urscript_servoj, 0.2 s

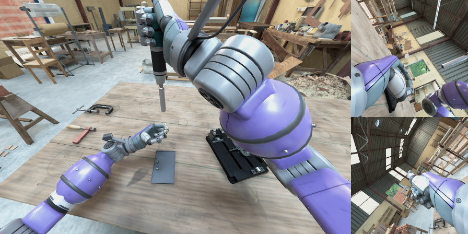R joints 89 12 -47 128 17 -53 130, 439 161 510, 1 99 14, 99 -3 14, 0, tips 54 100 78, 22 35 61, 5 32 59, -11 29 55. L joints 31 36 -15 100 143 -50 0, 439 92 190, -25 -92 31, -96 26 0, 0, tips 18 -40 106, 19 -54 107, 7 -45 63, -10 -43 57. Torso joints 391. Base. Head 10 42. Camera 181 15 517, 73 13 -67, 18 -98 0
servoj([1.5569, 0.2127, -0.8262, 2.2304, 0.2986, -0.9334, 2.2740]) # right
rq_move(255) # right
set_thumb([0.054, 0.100, 0.078]) # right
set_index([0.022, 0.035, 0.061]) # right
set_middle([0.005, 0.032, 0.059]) # right
set_ring([-0.011, 0.029, 0.055]) # right
servoj([0.5331, 0.6200, -0.2643, 1.7499, 2.4943, -0.8743, -0.0041]) # left
rq_move(255) # left
set_thumb([0.018, -0.040, 0.106]) # left
set_index([0.019, -0.054, 0.107]) # left
set_middle([0.007, -0.045, 0.063]) # left
set_ring([-0.010, -0.043, 0.057]) # left
set_torso([0.391])
set_base([0.000, 0.000, 0.0000])
set_head([0.1777, 0.7342])

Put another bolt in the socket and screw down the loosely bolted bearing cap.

servoj([1.5622, 0.2144, -0.8267, 2.2302, 0.3045, -0.9374, 2.2722]) # right
set_index([0.022, 0.038, 0.060]) # right
set_middle([0.005, 0.036, 0.056]) # right
set_ring([-0.011, 0.032, 0.051]) # right
servoj([0.5778, 0.6446, -0.2735, 1.7648, 2.4954, -0.8937, 0.0421]) # left
set_thumb([0.018, -0.043, 0.104]) # left
set_index([0.019, -0.051, 0.106]) # left
